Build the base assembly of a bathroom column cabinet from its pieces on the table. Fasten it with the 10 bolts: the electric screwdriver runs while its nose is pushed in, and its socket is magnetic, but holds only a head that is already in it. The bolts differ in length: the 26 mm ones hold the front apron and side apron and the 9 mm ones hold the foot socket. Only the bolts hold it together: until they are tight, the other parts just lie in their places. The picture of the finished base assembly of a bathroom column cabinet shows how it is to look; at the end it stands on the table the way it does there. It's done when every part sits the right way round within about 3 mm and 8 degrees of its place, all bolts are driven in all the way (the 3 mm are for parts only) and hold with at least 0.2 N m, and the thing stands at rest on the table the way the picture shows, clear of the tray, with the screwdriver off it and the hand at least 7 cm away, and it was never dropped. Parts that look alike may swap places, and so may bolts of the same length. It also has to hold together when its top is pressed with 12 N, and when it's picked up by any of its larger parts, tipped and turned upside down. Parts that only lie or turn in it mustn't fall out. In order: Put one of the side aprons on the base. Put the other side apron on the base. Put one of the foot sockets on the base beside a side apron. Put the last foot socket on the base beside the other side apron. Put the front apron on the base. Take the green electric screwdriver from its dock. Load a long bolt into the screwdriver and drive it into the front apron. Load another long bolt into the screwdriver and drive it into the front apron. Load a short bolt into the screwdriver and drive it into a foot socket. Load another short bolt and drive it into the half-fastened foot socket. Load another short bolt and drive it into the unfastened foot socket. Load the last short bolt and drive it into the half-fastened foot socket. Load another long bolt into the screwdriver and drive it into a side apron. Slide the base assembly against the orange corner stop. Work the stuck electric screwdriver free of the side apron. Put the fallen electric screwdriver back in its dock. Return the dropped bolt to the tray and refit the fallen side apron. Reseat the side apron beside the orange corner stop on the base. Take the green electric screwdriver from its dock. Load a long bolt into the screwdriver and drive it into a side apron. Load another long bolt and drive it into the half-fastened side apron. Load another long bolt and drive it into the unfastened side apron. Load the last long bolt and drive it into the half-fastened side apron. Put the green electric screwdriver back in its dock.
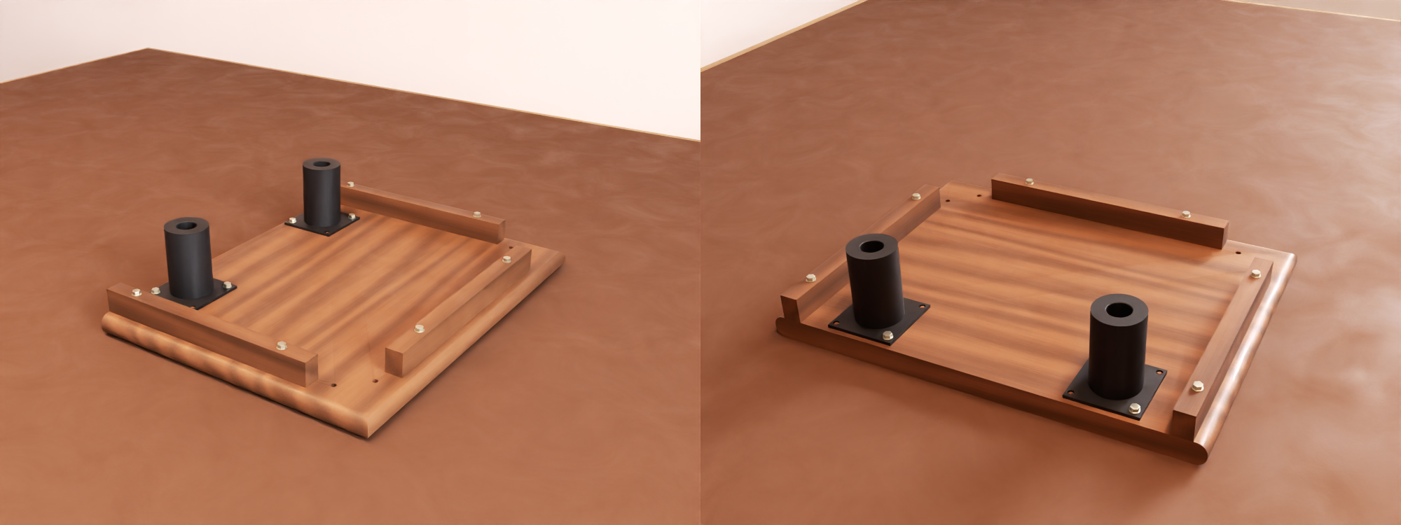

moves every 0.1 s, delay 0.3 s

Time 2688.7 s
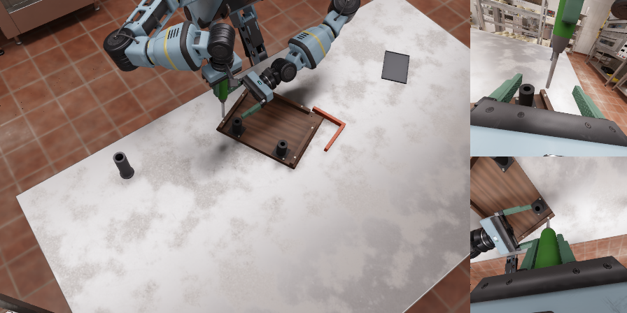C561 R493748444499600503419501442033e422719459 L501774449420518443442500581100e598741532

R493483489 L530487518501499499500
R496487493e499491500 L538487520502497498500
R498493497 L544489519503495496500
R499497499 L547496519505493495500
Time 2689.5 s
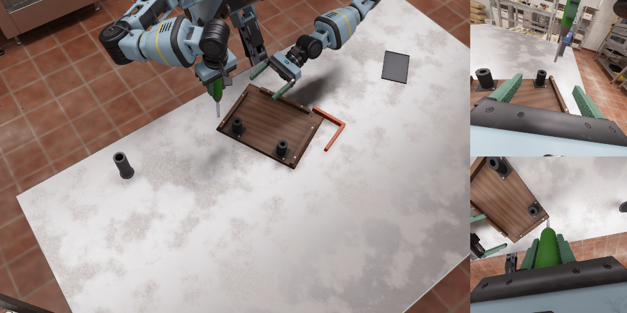C561 R489740438499600503419501442033e421713459 L530766463429529436433499574100e625739551

L534505514505494495500
L526503510503495497500e513490516
L518503507502497498500
L511502504502498498500
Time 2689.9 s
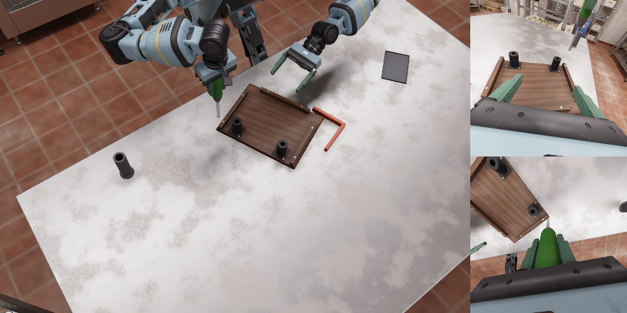C561 R489740438499600503419501442033e421712459 L548768471439540431425499566100e635735563

L506501502
hold
hold
hold
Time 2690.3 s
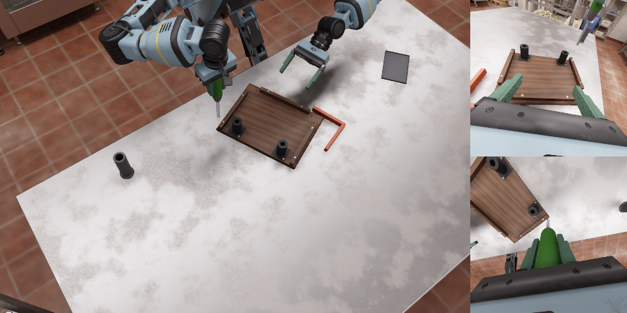C561 R489740438499600503419501442033e421712459 L554768473443543430423500563100e638732566

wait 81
R499499498500501500500 L501500501501500500500
R497498494500503500500 L505500505502499499500
R493497488500506500500 L513499511505497498500
R487495479500510500500 L522497518510494497500
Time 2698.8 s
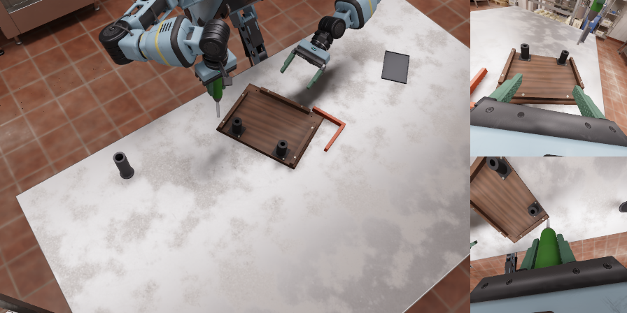C561 R489740438499600503419501442033e421712459 L554768473443543430423499564100e638731566

R481494470500514500500 L531496525514492495500
R475493462499517500500 L537495531517491494500
R473493457499518500500 L541495534518490493500e514463527
R473493456500519500500e504494498 L543495536519490493500
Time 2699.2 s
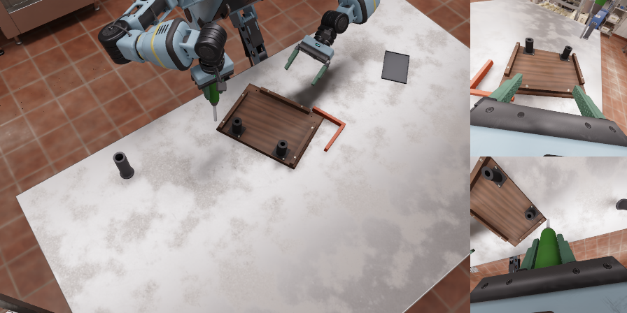C561 R485739431499600504412501452033e420712460 L561768479449553432419496558100e643724573

R475494458500519501500 L544495536519490493500
R477494460499518501500e509491495 L543495535519489493500
R479495464499516501500 L542496536520489493500
R483494471499513500500 L543493537520490493500
